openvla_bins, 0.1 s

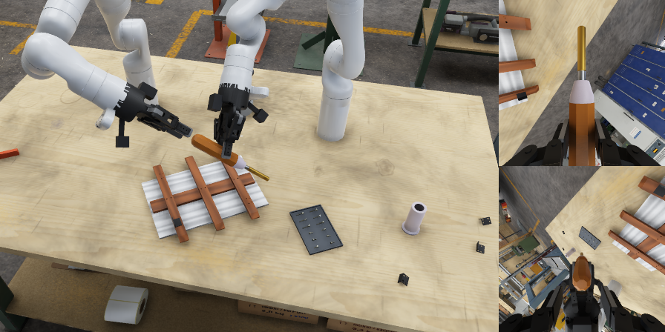R -160 -81 1024, 80 44 41, -46 -1 89, 51. L -60 -42 1075, -17 98 -8, 45 1 -89, 30. Camera 1014, 0 -70 -71

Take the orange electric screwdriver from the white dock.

133 131 131 128 128 128 151 128 128 128 128 128 128 0
